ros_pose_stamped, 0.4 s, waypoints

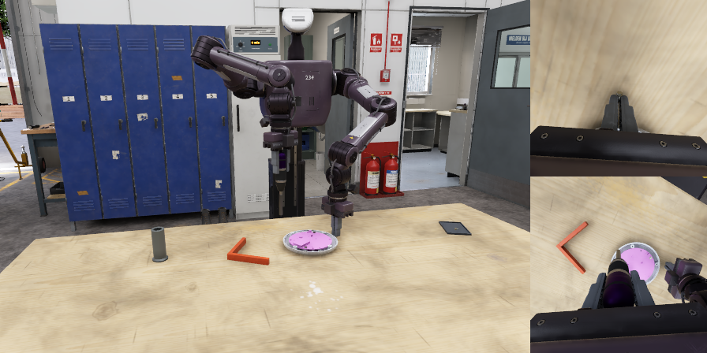R 496 -174 1015, 0 0 -100, -50 86 0, 34. L 486 25 772, 0 -1 -100, 93 36 -1, 3. Base. Camera 1615 -442 1273, -95 18 -24, 19 98 -2
right_pose: {position: {x: 0.4963, y: -0.1738, z: 1.0146}, orientation: {x: -0.260, y: 0.966, z: 0.000, w: 0.001}}
right_gripper: {position: 0.0338}
left_pose: {position: {x: 0.4863, y: 0.0254, z: 0.7722}, orientation: {x: -0.567, y: -0.824, z: 0.004, w: 0.000}}
left_gripper: {position: 0.0028}
base: {forward: 0.0000, left: 0.0000, turn_left: 0.000}

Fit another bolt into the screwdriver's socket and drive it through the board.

right_pose: {position: {x: 0.4968, y: -0.1709, z: 1.0157}, orientation: {x: -0.260, y: 0.966, z: 0.000, w: 0.000}}
right_gripper: {position: 0.0000}
left_pose: {position: {x: 0.4870, y: 0.0253, z: 0.7823}, orientation: {x: -0.567, y: -0.824, z: 0.004, w: 0.000}}
left_gripper: {position: 0.0002}
